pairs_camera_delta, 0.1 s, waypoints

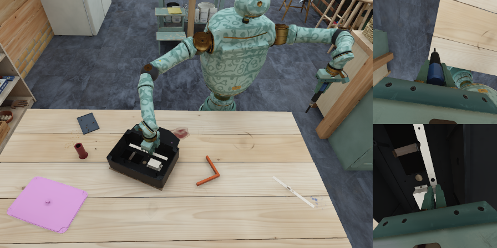R -182 146 1205, -5 66 75, 38 -68 62, 7. L 698 -175 1197, -4 65 76, -100 -1 -5, 27. Base. Camera 1083, 4 -65 -76

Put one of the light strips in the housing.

R: position x=+0 y=+1 z=+2 rotation rx=+0.0 ry=+0.0 rz=+0.0 grip=-7 | L: position x=+0 y=+0 z=+0 rotation rx=-0.1 ry=+0.0 rz=-0.1 grip=-27 | base forward=+0 left=+0 turn_left=+0.0
